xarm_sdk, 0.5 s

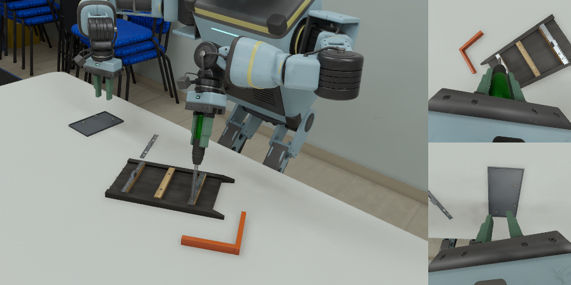R 424 -300 863, 0 0 -100, 27 -96 0, 30. L 497 156 912, 41 22 -89, -26 -90 -34, 31. Base. Camera 1243 746 1461, -70 -51 -50, -62 78 8
right.set_servo_cartesian([423.5, -300.2, 862.6, -180.0, -0.1, 15.9])
right.set_gripper_position(229)
left.set_servo_cartesian([496.5, 155.9, 912.3, -158.9, -18.2, -22.8])
left.set_gripper_position(241)
base.move(0.0, 0.0, 0.0)

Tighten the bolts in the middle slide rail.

right.set_servo_cartesian([423.3, -300.1, 862.5, -180.0, -0.1, 15.9])
right.set_gripper_position(225)
left.set_servo_cartesian([522.5, 140.8, 936.5, -165.6, -12.9, -20.9])
left.set_gripper_position(0)
base.move(0.0, -0.1, 0.0)
